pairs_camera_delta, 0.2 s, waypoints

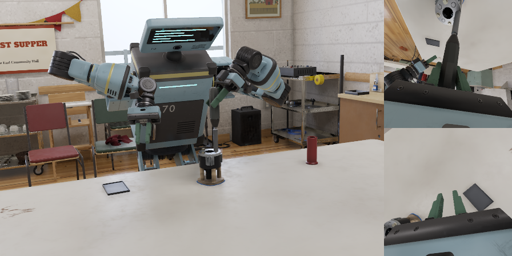R -172 41 1400, -1 89 -46, -99 5 11, 23. L 69 -86 1395, -63 77 -12, 36 16 -92, 32. Base. Camera 1247, -5 -98 -20

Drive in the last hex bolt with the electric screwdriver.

R: position x=+0 y=+0 z=-1 | L: position x=-1 y=+7 z=+1 rotation rx=+0.6 ry=+0.2 rz=-0.2 grip=-32 | base forward=+0 left=+0 turn_left=+0.0
